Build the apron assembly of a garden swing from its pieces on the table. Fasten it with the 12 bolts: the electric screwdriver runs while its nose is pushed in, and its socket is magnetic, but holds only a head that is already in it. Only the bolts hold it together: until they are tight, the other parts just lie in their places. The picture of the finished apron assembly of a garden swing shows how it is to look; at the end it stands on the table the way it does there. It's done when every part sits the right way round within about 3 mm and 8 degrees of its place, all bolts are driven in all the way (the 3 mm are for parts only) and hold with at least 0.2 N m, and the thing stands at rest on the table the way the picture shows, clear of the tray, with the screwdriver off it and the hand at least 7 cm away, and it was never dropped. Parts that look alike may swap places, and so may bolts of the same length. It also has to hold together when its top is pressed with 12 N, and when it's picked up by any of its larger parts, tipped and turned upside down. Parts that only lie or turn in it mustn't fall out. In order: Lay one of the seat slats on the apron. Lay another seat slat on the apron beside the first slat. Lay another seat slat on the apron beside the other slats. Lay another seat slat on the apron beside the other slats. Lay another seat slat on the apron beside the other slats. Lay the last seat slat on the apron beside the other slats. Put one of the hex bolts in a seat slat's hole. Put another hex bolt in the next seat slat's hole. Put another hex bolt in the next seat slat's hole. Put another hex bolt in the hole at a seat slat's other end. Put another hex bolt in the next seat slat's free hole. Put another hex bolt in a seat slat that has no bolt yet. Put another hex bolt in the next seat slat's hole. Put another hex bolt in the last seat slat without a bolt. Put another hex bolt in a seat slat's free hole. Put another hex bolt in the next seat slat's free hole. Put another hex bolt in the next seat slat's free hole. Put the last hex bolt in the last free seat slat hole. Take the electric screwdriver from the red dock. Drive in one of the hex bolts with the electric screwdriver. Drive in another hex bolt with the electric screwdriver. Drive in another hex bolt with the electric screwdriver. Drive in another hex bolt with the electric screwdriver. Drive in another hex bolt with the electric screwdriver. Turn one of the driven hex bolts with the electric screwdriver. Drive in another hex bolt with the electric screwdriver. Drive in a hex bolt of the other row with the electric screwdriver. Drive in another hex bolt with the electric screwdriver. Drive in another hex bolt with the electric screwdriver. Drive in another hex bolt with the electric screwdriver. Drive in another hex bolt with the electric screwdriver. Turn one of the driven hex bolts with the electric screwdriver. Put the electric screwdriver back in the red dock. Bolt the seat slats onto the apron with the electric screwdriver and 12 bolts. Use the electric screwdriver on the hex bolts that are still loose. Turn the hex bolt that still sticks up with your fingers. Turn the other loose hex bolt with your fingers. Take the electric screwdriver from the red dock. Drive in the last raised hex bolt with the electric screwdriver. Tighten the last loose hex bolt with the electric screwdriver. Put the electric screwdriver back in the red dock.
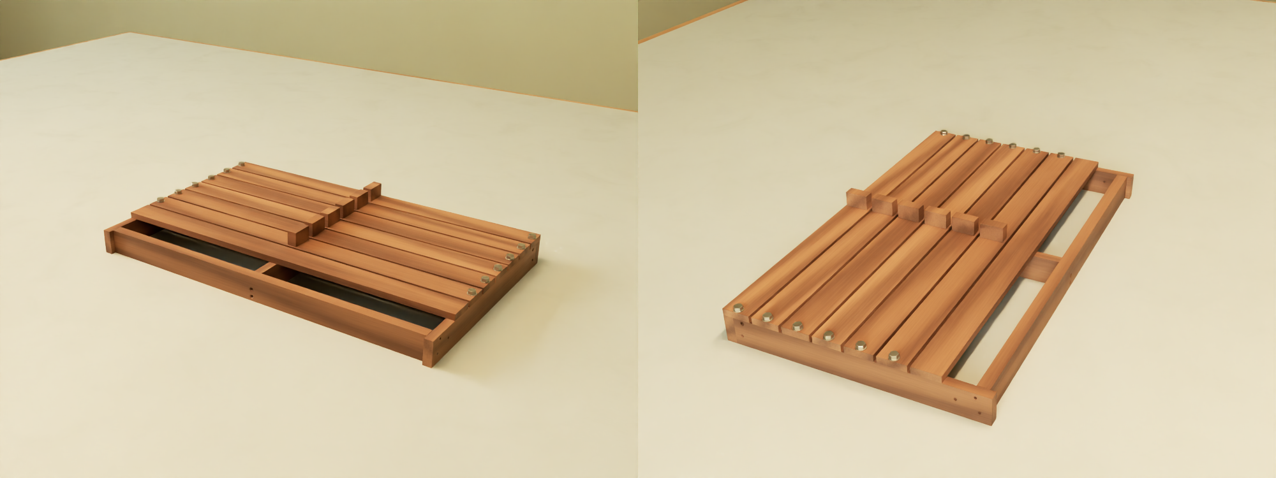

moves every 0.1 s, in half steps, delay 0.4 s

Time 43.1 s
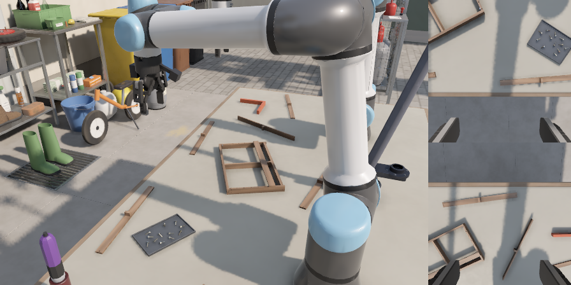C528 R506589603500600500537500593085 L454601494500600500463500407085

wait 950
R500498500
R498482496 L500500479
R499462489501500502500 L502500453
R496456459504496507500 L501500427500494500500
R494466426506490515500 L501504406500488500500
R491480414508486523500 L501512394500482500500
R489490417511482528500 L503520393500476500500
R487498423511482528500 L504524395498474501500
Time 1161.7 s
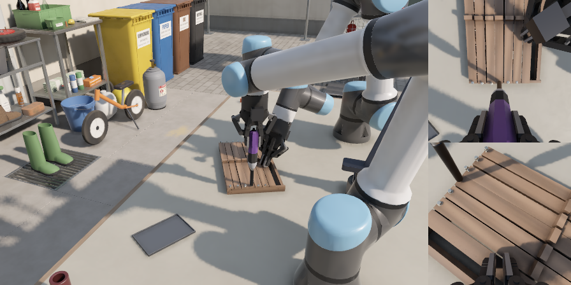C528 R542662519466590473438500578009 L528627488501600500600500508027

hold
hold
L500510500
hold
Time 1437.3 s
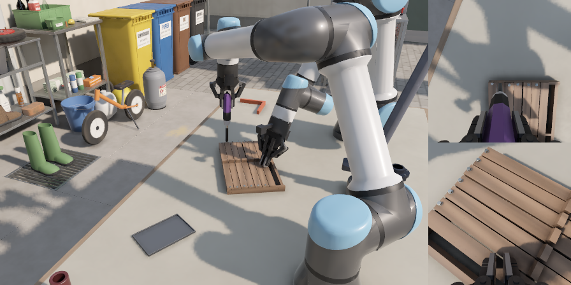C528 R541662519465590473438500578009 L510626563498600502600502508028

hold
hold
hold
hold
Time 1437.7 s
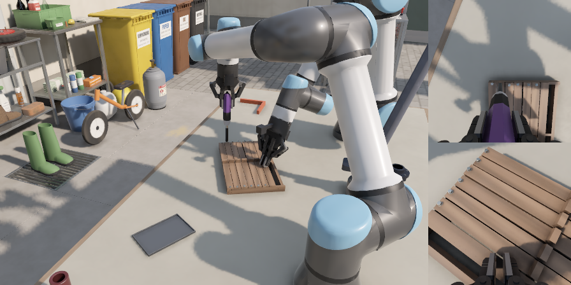C528 R541662519465590473438500578009 L510626563498600502600502508028

L503504501
hold
L505504502
hold
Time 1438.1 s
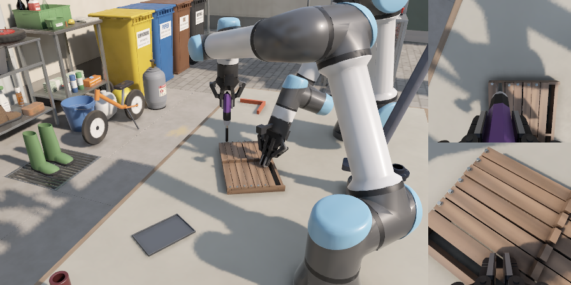C528 R541662519465590473438500578009 L510626563498600502600502508028

hold
hold
hold
hold
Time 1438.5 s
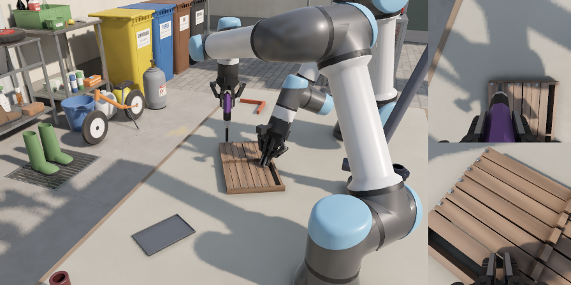C528 R541662519465590473438500578009 L510626564498600501600502508028

L504504500
hold
hold
hold
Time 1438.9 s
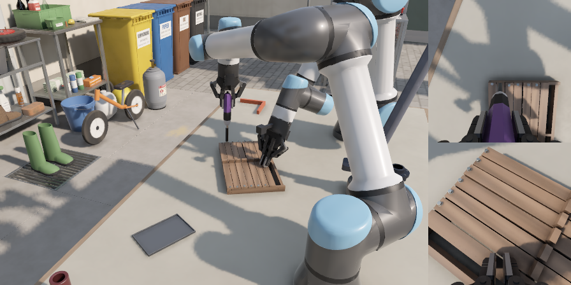C528 R541662519465590473438500578009 L510626564498600501600502508028

hold
hold
hold
hold
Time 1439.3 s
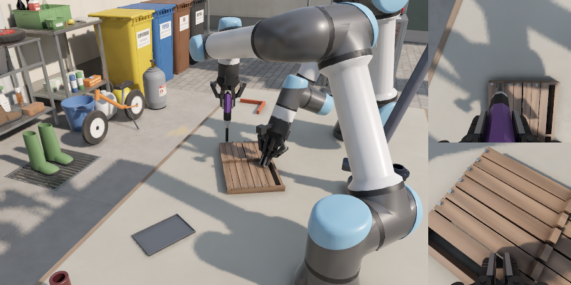C528 R541662519465590473438500578009 L510626563497600502600503508028

hold
hold
hold
hold
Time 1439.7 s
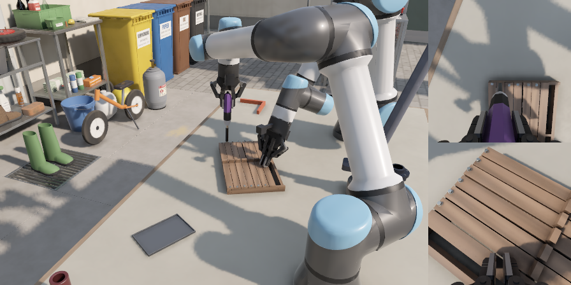C528 R541662519465590473438500578009 L510626563497600502600502508028

L505504502
hold
L507504501
hold
